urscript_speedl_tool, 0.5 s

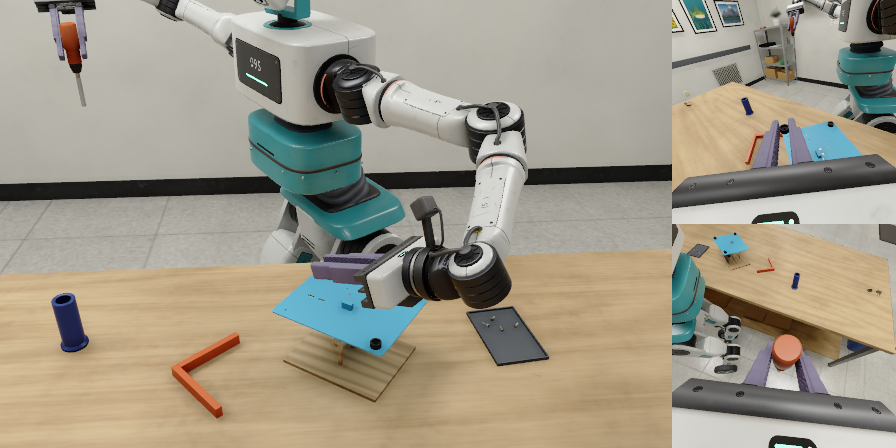R -609 369 1440, 19 77 -61, -95 0 -30, 37. L -14 506 760, -71 36 61, 65 0 76, 17. Base. Camera 1503, 0 50 87, 100 0 0

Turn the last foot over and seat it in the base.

speedl(in_tool([0.000, 0.000, 0.000, 0.00, 0.00, 0.00]), a=5) # right
rq_move(200) # right
speedl(in_tool([-0.027, 0.001, 0.062, 0.00, 0.00, 0.00]), a=5) # left
rq_move(255) # left
set_base([0.000, 0.000, 0.000])
